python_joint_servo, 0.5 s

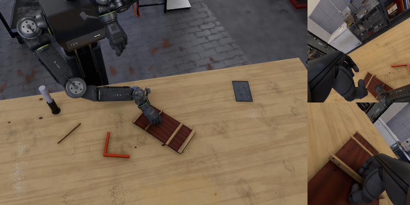R joints 52 -7 -94 60 14 -54 73, 509 158 15, 7 1 -100, 94 34 7, 15, tips 14 19 90, 15 56 92, 5 36 62, -8 34 55, -18 33 50. L joints 142 29 -100 118 100 -82 86, 410 39 509, 0 0 -100, -100 0 0, 11, tips 14 -23 90, 14 -56 92, 5 -36 62, -9 -34 55, -18 -33 50. Torso joints 772. Base. Camera 1071 -185 1200, -47 28 -84, 50 86 1
right.servo_j([0.908, -0.115, -1.639, 1.055, 0.248, -0.947, 1.269])
right.gripper.move(0.015)
right.move_thumb(0.014, 0.019, 0.090)
right.move_index(0.015, 0.056, 0.092)
right.move_middle(0.005, 0.036, 0.062)
right.move_ring(-0.008, 0.034, 0.055)
right.move_little(-0.018, 0.033, 0.050)
left.servo_j([2.470, 0.514, -1.750, 2.053, 1.743, -1.426, 1.507])
left.gripper.move(0.011)
left.move_thumb(0.014, -0.023, 0.090)
left.move_index(0.014, -0.056, 0.092)
left.move_middle(0.005, -0.036, 0.062)
left.move_ring(-0.009, -0.034, 0.055)
left.move_little(-0.018, -0.033, 0.050)
torso.move(0.772)
base.move(0.000, 0.000, 0.000)

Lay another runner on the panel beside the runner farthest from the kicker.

right.servo_j([0.937, -0.092, -1.628, 1.083, 0.387, -0.933, 1.135])
right.gripper.move(0.011)
right.move_thumb(0.015, 0.023, 0.091)
left.move_index(0.014, -0.056, 0.091)
left.move_middle(0.005, -0.036, 0.063)
left.move_little(-0.018, -0.032, 0.050)
